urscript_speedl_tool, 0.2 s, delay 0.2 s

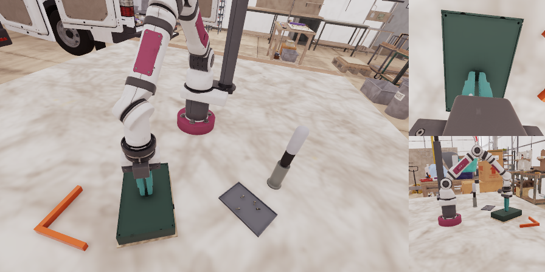R -110 433 299, 0 100 1, -97 0 -23, 7. Camera 1258, 6 62 78, 99 -10 0

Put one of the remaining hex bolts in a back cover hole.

speedl(in_tool([0.000, 0.000, 0.000, 0.00, 0.00, 0.00]), a=5)
rq_move(185)
